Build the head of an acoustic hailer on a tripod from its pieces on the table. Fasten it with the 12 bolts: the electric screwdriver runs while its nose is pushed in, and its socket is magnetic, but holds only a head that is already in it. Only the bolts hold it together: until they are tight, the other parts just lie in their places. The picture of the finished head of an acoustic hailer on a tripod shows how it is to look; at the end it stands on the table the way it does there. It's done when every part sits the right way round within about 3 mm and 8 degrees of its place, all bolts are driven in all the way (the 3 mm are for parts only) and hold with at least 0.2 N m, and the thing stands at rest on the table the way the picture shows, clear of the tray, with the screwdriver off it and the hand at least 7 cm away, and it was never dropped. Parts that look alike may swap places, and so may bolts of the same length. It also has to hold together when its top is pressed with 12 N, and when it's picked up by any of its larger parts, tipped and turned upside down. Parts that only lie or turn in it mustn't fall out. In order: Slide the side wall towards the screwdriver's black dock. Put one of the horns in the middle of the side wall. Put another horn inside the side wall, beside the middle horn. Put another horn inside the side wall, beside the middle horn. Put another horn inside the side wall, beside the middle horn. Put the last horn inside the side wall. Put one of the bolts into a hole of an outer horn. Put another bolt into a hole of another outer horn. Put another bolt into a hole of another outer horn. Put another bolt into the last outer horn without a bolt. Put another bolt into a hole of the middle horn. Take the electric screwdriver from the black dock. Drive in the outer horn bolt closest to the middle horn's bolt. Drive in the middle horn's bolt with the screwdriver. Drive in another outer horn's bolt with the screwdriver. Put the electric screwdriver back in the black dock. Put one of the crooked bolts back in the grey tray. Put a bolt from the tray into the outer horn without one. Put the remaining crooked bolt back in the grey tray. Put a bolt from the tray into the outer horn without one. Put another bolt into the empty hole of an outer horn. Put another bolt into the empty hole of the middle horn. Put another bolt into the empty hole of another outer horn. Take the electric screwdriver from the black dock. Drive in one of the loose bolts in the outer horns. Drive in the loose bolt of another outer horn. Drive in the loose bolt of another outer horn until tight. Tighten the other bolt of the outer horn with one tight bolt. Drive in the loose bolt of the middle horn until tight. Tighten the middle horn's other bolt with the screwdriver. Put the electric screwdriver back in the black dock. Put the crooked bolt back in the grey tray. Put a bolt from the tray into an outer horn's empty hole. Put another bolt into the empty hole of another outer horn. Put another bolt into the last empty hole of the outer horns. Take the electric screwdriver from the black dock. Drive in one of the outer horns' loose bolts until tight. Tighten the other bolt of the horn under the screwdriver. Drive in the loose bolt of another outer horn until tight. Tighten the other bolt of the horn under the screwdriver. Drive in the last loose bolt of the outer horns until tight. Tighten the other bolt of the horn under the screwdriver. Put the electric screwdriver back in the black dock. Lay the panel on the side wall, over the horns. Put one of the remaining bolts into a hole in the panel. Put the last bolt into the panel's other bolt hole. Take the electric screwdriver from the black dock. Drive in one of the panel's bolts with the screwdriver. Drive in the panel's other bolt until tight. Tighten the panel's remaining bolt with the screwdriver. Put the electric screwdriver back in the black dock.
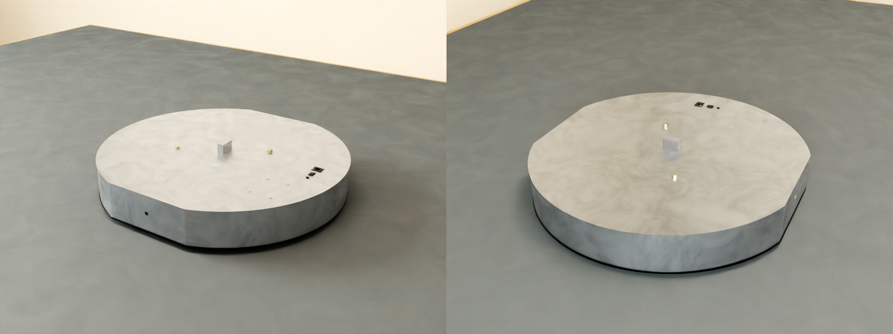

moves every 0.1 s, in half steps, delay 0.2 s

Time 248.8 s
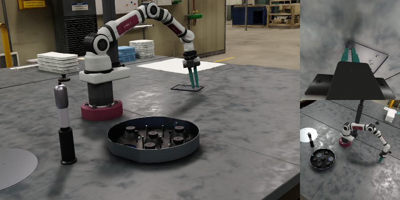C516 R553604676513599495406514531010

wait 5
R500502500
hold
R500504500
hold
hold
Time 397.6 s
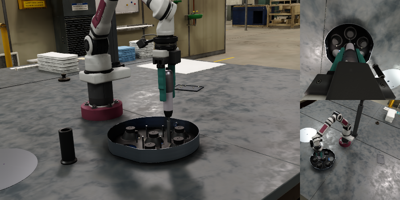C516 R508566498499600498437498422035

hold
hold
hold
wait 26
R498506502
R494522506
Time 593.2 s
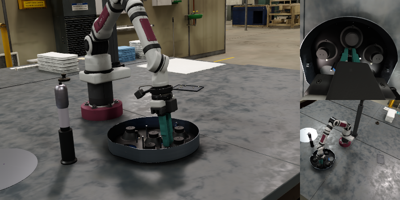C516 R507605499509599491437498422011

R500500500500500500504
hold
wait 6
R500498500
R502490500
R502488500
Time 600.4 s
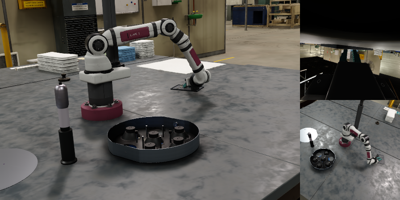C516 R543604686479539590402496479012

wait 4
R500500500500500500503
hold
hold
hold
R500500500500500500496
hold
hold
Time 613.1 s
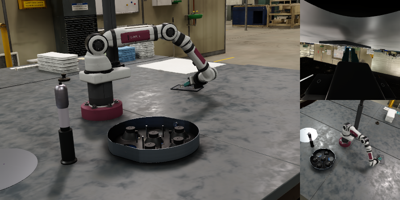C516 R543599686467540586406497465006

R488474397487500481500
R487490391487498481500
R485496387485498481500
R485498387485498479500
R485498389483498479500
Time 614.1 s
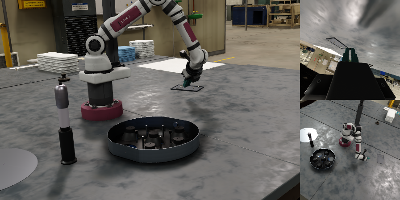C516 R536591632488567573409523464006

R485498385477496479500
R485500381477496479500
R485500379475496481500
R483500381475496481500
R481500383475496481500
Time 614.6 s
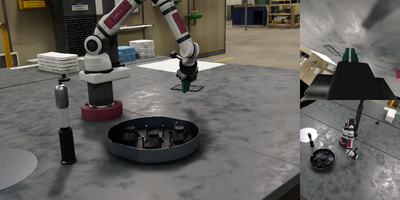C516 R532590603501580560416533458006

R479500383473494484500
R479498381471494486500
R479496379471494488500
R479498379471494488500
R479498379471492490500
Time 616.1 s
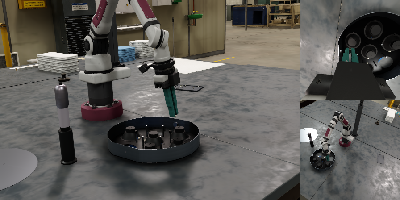C516 R512588514515599502434511425006

R484540441486496509500
R492540466490498507500
R497532484
R500520496
hold
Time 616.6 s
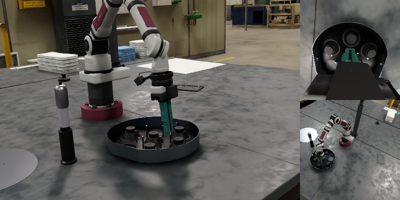C516 R508596498509599492437499422006

hold
hold
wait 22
R498504500
R496518504
R494534506
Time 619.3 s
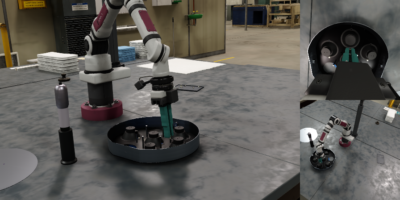C516 R508598498508599491437498422006

R494534508
R496518504
hold
hold
hold
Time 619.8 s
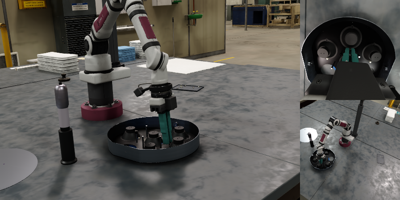C516 R507603499508599491437498422006

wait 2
R500502500
R500504500
R500506500
R500506500
R500506500
R500504500
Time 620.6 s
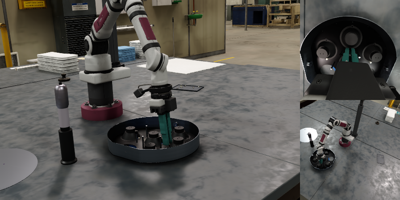C516 R507604499508599491437498422006

R500504500
R500504500
R500506500
hold
R500504500
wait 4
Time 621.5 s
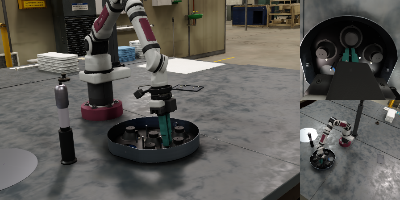C516 R507605499509599491437498422006

hold
hold
hold
hold
R502504498
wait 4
R500504500
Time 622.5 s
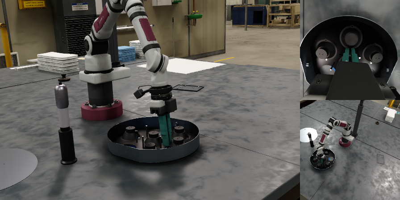C516 R507605499508599491437499422006

hold
hold
R498504500
hold
hold
R500504500
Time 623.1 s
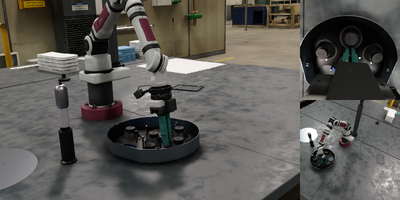C516 R507605499509599491437499422006

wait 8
R500502500
R500500500
hold
hold
hold
hold
hold
hold
hold
R500500500500500500506
hold
hold
hold
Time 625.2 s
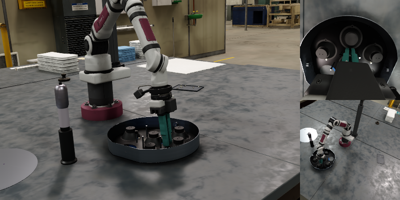C516 R507605499508599491437498422012

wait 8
R500498500
R502484498
R506468496
R506464496
R506470498
R504482498
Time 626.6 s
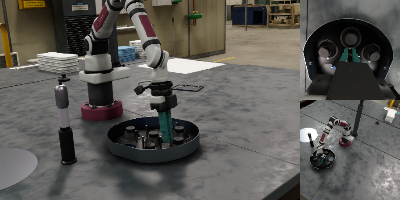C516 R508600499508599491437498422012

hold
hold
R498500500
hold
hold
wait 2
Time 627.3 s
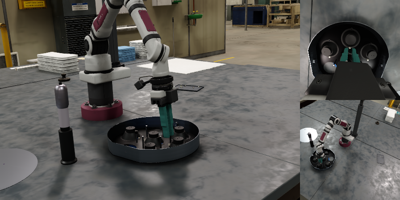C516 R508597498508599491437498422012

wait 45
R502496502
R504478508500496500500
R507464524500490500500
R511462553502482502500
R517470583502476502500
R520480601502470502500
R522490609502468502500
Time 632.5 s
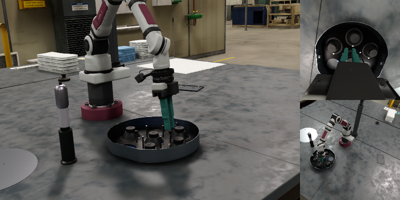C516 R510591506509599492444498417012

R525496613502466502500
R525502617502466502500
R525506615502464502500
R525506613502464502500
R525504613504462502500
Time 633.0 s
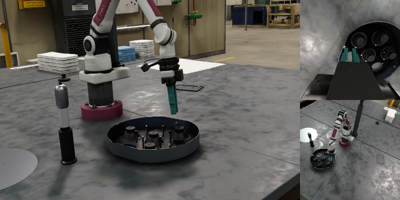C516 R515589534509599494470497405012

R525504615504462502500
R525506615502462502500
R523506615502460502500
R521506615504460502500
R521504615504460502500
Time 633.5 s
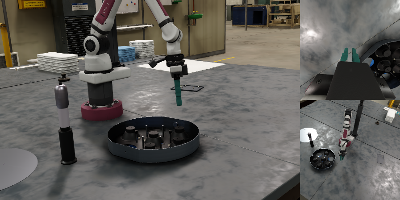C516 R522590562508600496503496400012

R523502613502460502500
R527502613502460502500
R529502614502458502500
R529502614504458502500
R527504617504460502500
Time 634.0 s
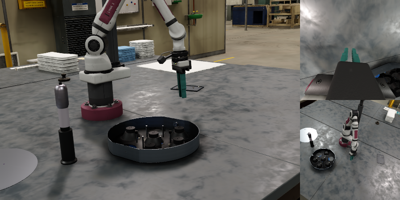C516 R528591590507600498538496407012

R527504617502460502503
R525504615502460502500
R523504613502460502500
R523506613502460500497
R525506615502460500500
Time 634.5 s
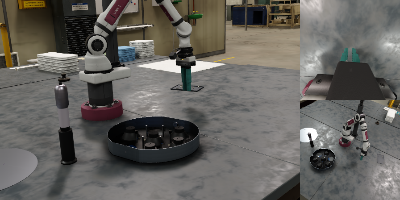C516 R534592618505600499568496426015

R525506615502462502500
R525504613502464502500
R527504613502464500500
R527504613502464500500
R525506615502466500500
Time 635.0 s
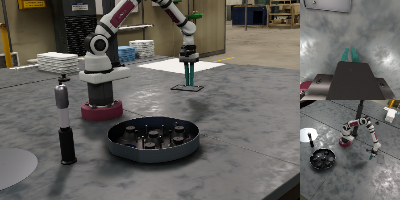C516 R541593646503600499588497453010

R523510615502466500500
R522518609502468500500
R520526597502472500500
R516536575504478500500
R511540553504484498500
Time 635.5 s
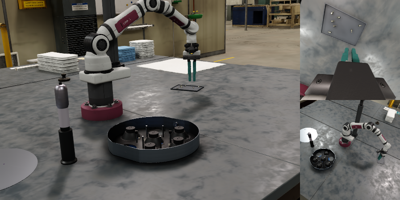C516 R547595673502600499598498481010

R508538532502490498500
R505530516502494500500
R502520506502496500500
hold
hold
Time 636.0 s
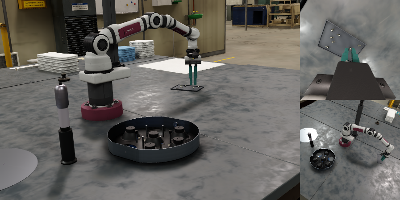C516 R549604683502600500600498491010

hold
hold
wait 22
R500502500
R500510500500502500500
R500518500
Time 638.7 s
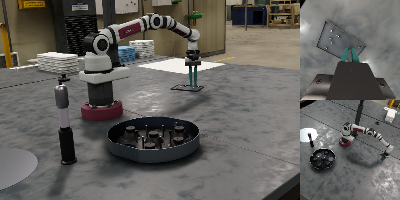C516 R549604683502600500600498492010

R500514500500502500500
hold
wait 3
R500500500500500500497
hold
R500500500500500500497
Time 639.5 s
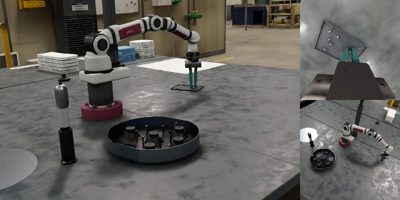C516 R549607683502600500600498491010

R500500500500500500497
hold
R500500500500500500497
hold
hold
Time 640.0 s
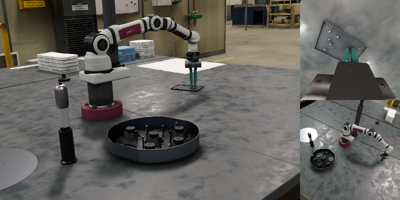C516 R549607683502600500600498491006

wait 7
R500496500500496500500
R502486500500484500500
R502482500500468500500
R500486500500450500500
R498492498500436500500
R498494500500430500500
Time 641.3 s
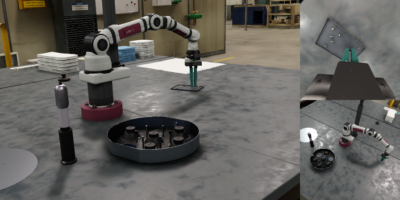C516 R550604683502600501599498512006

R498496500500430500500
R498500500500432500500
R498504500500432500500
R500506500500432500500
R500506500500440500500
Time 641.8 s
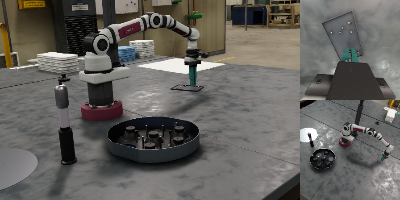C516 R550604682501600501574498567006

R500508500500454500500
R500510500500470500500
R500512500500486500500
R500512500
hold
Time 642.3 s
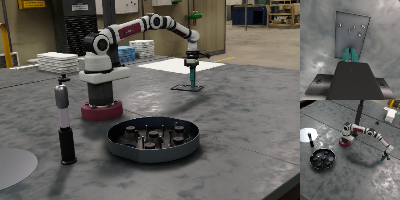C516 R550606682500600501546499589006

hold
hold
hold
R500500500500498500505
hold
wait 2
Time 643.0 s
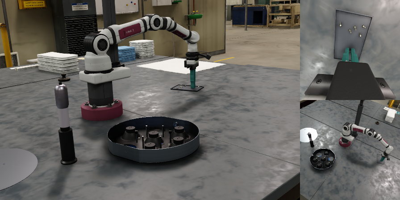C516 R550607682500600501545499589007

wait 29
R502490498498498492500
R502480498493496484500
R504478498482490469500
R506484496473484457500
R502488498469482450500
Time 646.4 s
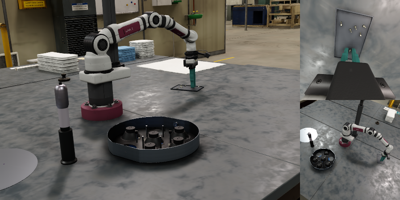C516 R551604682508600498543498590011

R500490500469482446500
R498492502471482444500
R498494502470486442500
R498498502476494441500
R500500504482502439500
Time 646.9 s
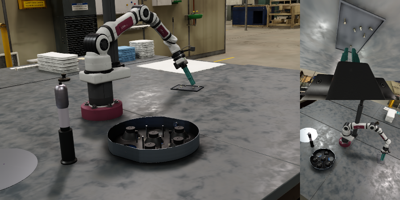C516 R551601682552583479529506595011

R498502502488510441500
R498502502495514444500
R500504500500514458500
R500508498502512472500
R500506496501506484500
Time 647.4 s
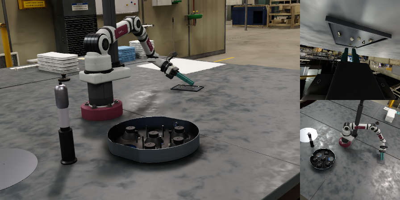C516 R550601683583546467537501593011

R500502498500502494500
hold
hold
hold
hold
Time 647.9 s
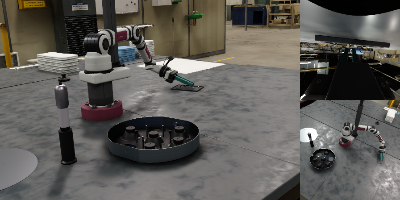C516 R550602683585538464540497591011

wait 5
R500504500
R500510498
R502512498
hold
hold
hold
hold
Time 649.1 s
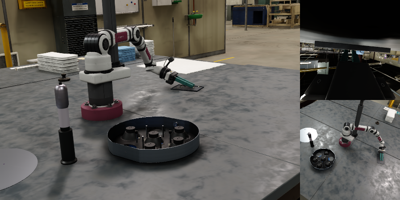C516 R550604683585538464540497591011

hold
R500502500
hold
hold
R500502500
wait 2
R500502500
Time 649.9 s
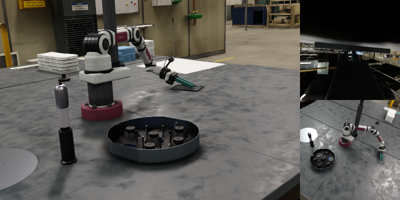C516 R550604683585538464540497591011

hold
hold
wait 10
R500500500500500500496
hold
R500500500500500500497
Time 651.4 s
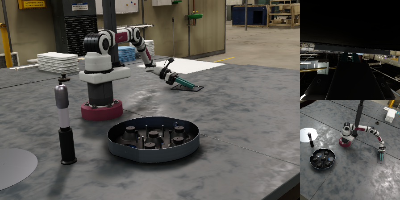C516 R550604683585538464540497591006

hold
hold
R500500500500500500504
hold
hold
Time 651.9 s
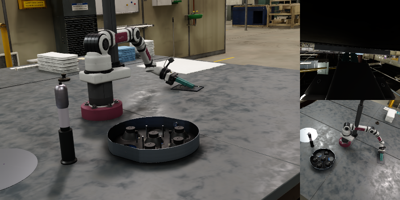C516 R550604683585538464540497591005

hold
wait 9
R500498500
R500482500504502500500
R498464494510508499500
R494454472526520498500
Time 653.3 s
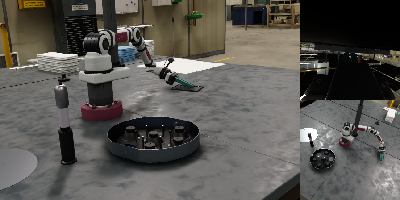C516 R550604683585538464541496591004

R491454448544532497500
R490464428552542497500
R489476418554546495500
R489484415554550491500
R489490417552552491500
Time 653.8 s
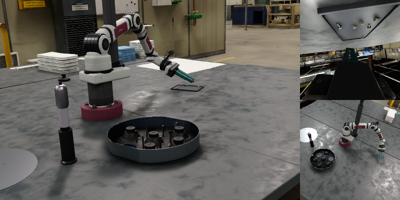C516 R548594672577549460559468574004

R489494418547556489500
R487498421545556487500
R487500423543558485500
R488500425543558483500
R488498427541560482500
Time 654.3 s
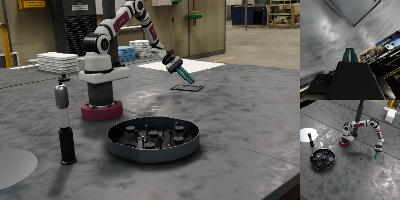C516 R544593651563562453576438521004

R486498427539560482500
R486500427535562482500
R486500429533562480500
R488500431533562480500
R488498433531562478500
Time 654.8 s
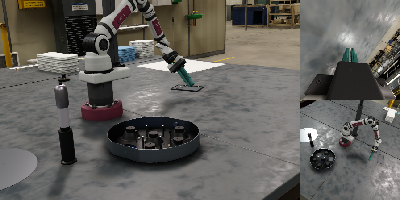C516 R541593633547570447559430460004

R488498433529564478500
R488498433527564478500
R490498434527564478500
R490498434525564476500
R490498434521564477500
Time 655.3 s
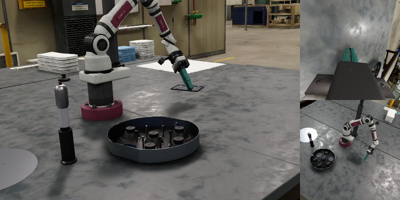C516 R538593617531578445511440421004

R488498435521564479500
R488498437519566479500
R488496439519566477500
R490496436517566477500
R490496436515566479500
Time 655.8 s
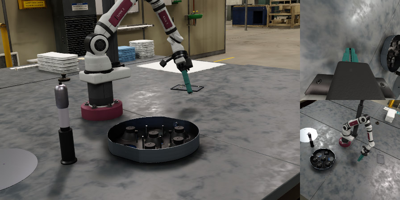C516 R536592601516584448453460421004

R490496436513568479500
R490496436513568479500
R490494436511566479500
R490494438511566479500
R492496438509568479500
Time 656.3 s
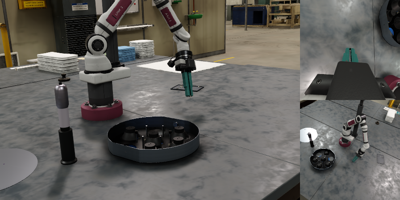C516 R534591584503589455410483460004

R492498438509570481500
R490498436509570483500
R490496434507568484500
R490496434505568484500
R492498434505568484500
